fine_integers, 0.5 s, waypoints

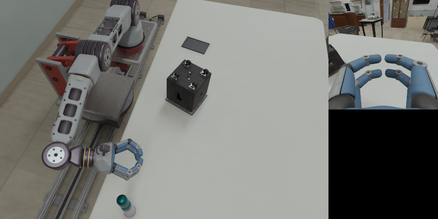R 621 -702 272, 91 32 -27, 34 -94 0, 5, tips 19 -11 130, 18 11 131, -18 11 130, -18 -11 130. Base. Camera 764 -952 1001, -14 52 -84, 96 27 0
62146,-70181,27225,-23217,-4026,-17544,550,1880,-1070,13045,1842,1080,13069,-1842,1128,13040,-1842,-1074,13044,0,0,0

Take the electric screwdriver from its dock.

62156,-70168,27232,-23208,-4035,-17548,580,1880,-1041,13046,1842,1036,13085,-1842,1081,13047,-1842,-1100,13059,19,-11361,-1
